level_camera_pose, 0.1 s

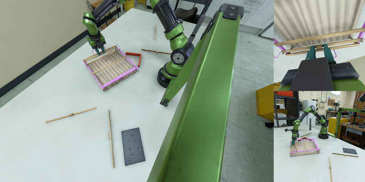R -267 455 574, -12 98 17, -79 1 -61, 30. Camera 528, 0 88 47, 100 0 0
R433614394488598517421501439030

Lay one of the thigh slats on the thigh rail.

R434609394488598517420501440030
